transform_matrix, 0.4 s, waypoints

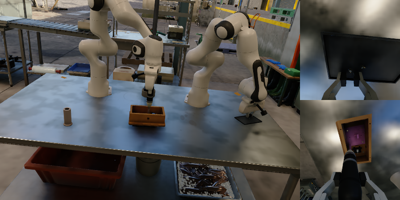R 446 24 982, 0 0 -100, -100 8 0, 34. L 208 687 779, -4 -1 -100, 52 -86 -1, 14. Camera 1668 50 1460, -91 -2 -40, -6 99 9
right matrix: -0.079 -0.997 -0.001 0.446 -0.997 0.079 0.004 0.024 -0.004 0.001 -1.000 0.982; gripper: 0.034
left matrix: 0.854 0.518 -0.037 0.208 0.518 -0.855 -0.009 0.687 -0.036 -0.011 -0.999 0.779; gripper: 0.014

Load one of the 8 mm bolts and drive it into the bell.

right matrix: -0.079 -0.997 0.000 0.446 -0.997 0.079 0.005 0.025 -0.005 0.000 -1.000 0.981; gripper: 0.024
left matrix: 0.859 0.510 -0.040 0.207 0.510 -0.860 -0.018 0.688 -0.043 -0.005 -0.999 0.779
